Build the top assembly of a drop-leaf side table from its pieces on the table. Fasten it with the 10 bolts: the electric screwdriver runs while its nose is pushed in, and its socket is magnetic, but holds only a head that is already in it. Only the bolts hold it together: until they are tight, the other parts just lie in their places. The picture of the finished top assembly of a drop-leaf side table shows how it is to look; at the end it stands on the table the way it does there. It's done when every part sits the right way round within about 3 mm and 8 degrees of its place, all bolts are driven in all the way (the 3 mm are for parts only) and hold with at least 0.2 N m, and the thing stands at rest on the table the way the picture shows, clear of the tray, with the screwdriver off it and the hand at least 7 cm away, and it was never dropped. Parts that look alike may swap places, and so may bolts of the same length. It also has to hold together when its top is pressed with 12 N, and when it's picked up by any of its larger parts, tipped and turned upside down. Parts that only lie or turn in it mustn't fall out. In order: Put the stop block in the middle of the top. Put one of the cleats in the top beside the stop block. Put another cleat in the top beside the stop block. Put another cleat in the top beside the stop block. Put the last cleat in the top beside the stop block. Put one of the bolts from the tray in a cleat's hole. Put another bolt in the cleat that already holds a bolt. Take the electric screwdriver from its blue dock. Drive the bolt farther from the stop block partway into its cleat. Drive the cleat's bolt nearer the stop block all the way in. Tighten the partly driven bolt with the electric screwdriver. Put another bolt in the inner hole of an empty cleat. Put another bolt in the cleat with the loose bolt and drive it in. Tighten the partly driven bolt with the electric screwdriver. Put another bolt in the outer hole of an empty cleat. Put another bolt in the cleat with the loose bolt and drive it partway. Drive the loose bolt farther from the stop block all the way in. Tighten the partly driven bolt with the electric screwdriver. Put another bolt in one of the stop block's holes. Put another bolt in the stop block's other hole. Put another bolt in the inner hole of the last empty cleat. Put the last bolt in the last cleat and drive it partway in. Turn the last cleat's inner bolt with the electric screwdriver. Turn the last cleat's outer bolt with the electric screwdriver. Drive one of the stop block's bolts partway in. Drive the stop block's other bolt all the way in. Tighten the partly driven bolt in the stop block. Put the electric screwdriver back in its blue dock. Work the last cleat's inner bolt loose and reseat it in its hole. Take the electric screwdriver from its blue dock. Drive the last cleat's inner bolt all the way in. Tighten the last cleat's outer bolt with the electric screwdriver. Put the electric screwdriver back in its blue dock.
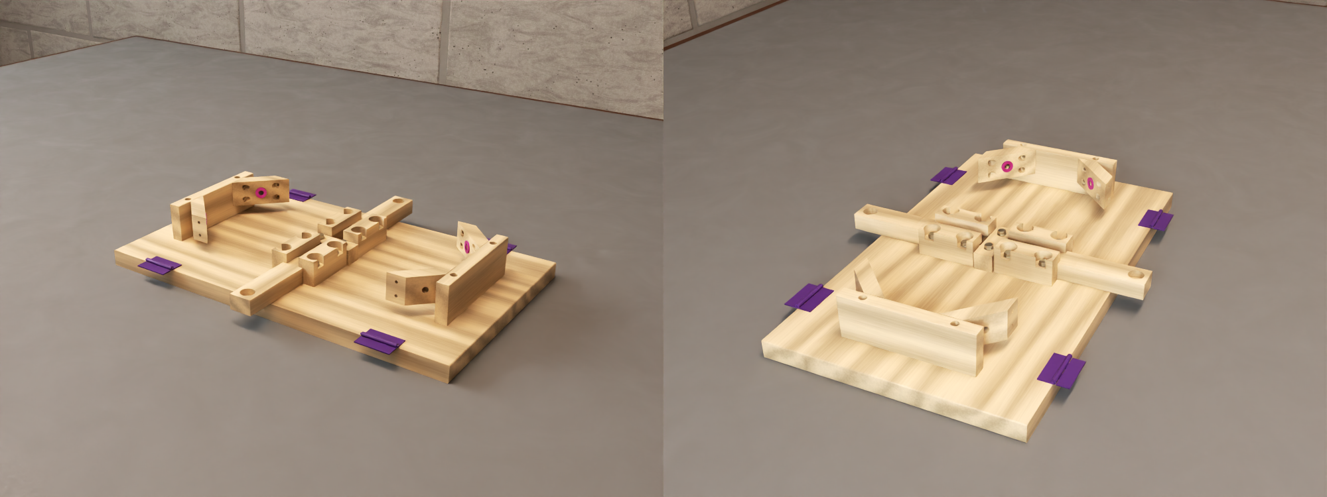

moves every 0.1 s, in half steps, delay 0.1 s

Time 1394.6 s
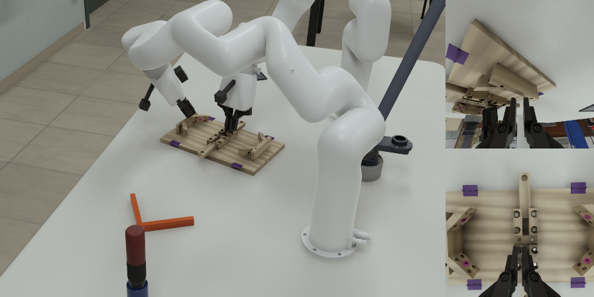C531 R514711635484596475417500555005e593585677 L484707649553584513478499598011e519622566

hold
hold
hold
hold
hold
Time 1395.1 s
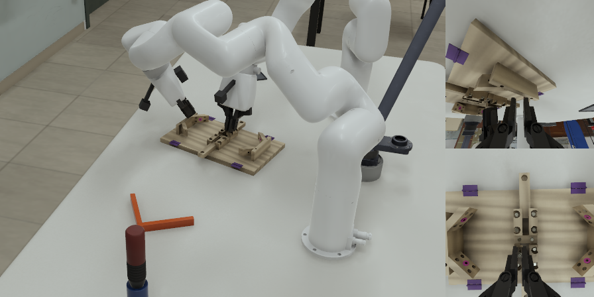C531 R514711635484596475417500555005e593585677 L484707649553584513478499598011e519622566

hold
hold
hold
hold
hold
